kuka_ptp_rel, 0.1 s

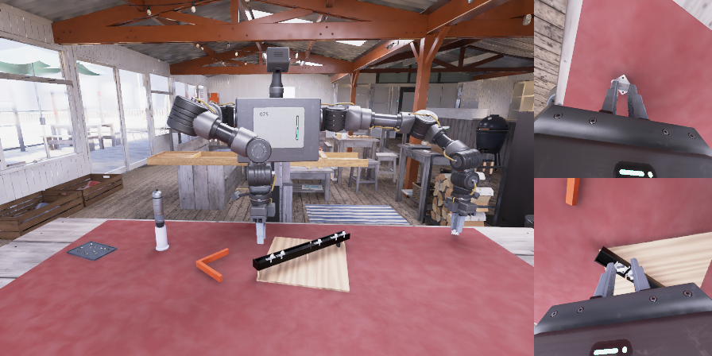R joints 96 14 -115 102 -64 0 101, 494 -109 116, 1 2 -100, -97 25 -1, 27. L joints 80 82 -115 73 -57 8 -3, 337 708 38, 0 0 -100, 100 5 0, 17. Torso joints 748. Base. Camera 1359 -188 527, -96 11 -24, 11 99 0

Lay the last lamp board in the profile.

R: PTP_REL {A1 1.33, A2 3.15, A3 0.28, A4 3.82, A5 0.83, A6 -1.01, A7 -4.20}
R: GRIP(31.4)
L: PTP_REL {A1 1.13, A2 0.54, A3 0.75, A4 3.58, A5 -1.62, A6 -1.79, A7 -2.88}
L: GRIP(16.2)
